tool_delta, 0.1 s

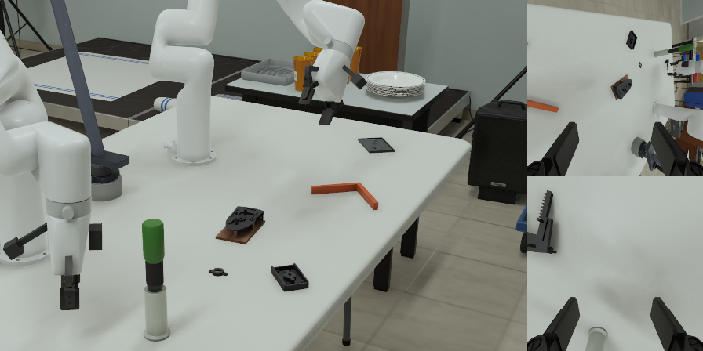R -326 706 1202, -4 100 -5, -20 4 98, 88. L 135 556 1807, -34 71 -62, -55 -68 -48, 89. Camera 786, 1 37 93, 100 -2 0

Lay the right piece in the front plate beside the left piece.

R525452503498499510499 L500500500
